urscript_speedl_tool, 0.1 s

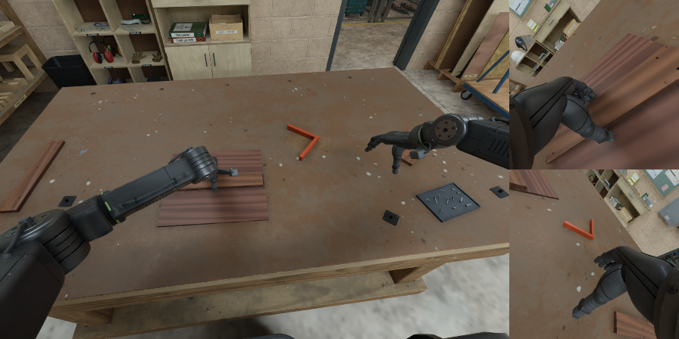R 367 485 459, 0 100 0, -46 0 89, 81, tips 13 -10 103, 18 89 104, 3 90 105, -11 90 102, -24 88 86. L -126 567 449, 0 100 0, 12 0 -99, 68, tips 14 2 104, 17 -78 105, 3 -79 106, -11 -80 102, -23 -76 91. Base. Camera 588, 0 76 65, 100 0 0

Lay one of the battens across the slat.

speedl(in_tool([0.000, 0.000, 0.000, 0.00, 0.00, 0.00]), a=5) # right
rq_move(0) # right
set_thumb([0.000, 0.000, 0.000]) # right
set_index([0.000, 0.000, 0.000]) # right
set_middle([0.000, 0.000, 0.000]) # right
set_ring([0.000, 0.000, 0.000]) # right
set_little([0.000, 0.000, 0.000]) # right
speedl(in_tool([0.000, 0.000, 0.000, 0.00, 0.00, 0.00]), a=5) # left
rq_move(23) # left
set_thumb([0.000, 0.000, 0.000]) # left
set_index([0.000, 0.000, 0.000]) # left
set_middle([0.000, 0.000, 0.000]) # left
set_ring([0.000, 0.000, 0.000]) # left
set_little([-0.002, -0.022, -0.007]) # left
set_base([0.000, 0.000, 0.00])
